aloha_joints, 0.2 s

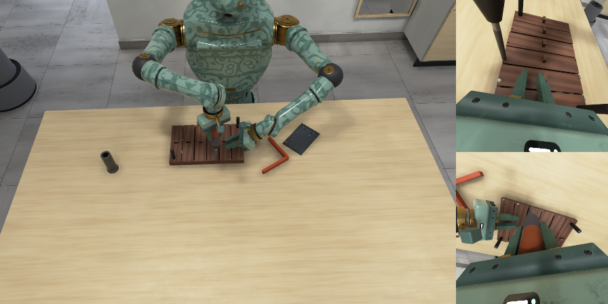R joints 120 16 -95 78 -114 113 -6, 579 -65 191, 0 0 -100, 50 -87 0, 34. L joints 108 30 -117 97 -40 30 -82, 517 -15 51, -6 -80 -60, -100 8 0, 20. Torso joints 191. Base. Camera 1361 -21 1190, -58 0 -82, 2 100 -1
[1.879, 0.526, -2.046, 1.689, -0.701, 0.527, -1.427, 0.19, 2.095, 0.287, -1.655, 1.361, -1.981, 1.973, -0.103, 0.31, 0.191, 0.000, 0.000, 0.000]

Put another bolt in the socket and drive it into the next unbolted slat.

[1.879, 0.526, -2.046, 1.689, -0.701, 0.526, -1.427, 0.19, 2.097, 0.288, -1.654, 1.362, -1.981, 1.974, -0.103, 0.00, 0.191, 0.000, 0.000, 0.000]
